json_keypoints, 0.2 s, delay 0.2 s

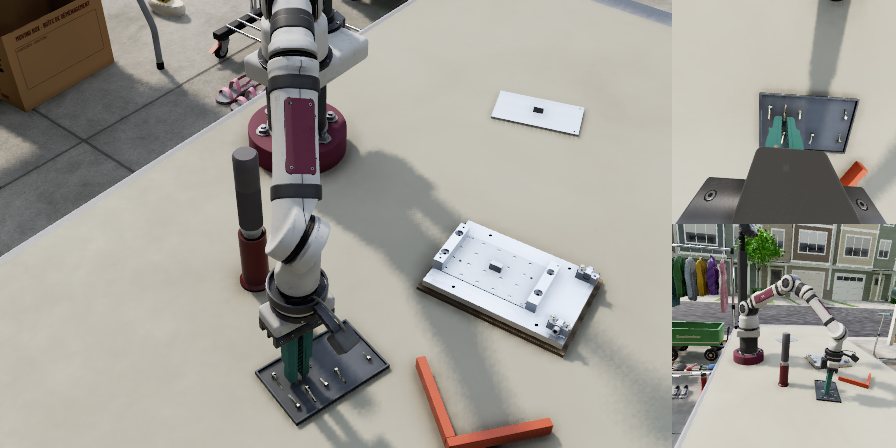R 323 -369 25, -5 1 -100, 27 96 0, 6. Camera 716 -785 821, -45 57 -69, 77 63 1
{"arm": {"points": [328.8, -370.8, 144.6, 319.2, -381.8, 24.8, 326.2, -356.7, 24.7]}}

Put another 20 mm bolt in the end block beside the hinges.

{"arm": {"points": [329.4, -351.7, 198.0, 336.8, -351.7, 77.8, 339.9, -332.1, 79.7]}}
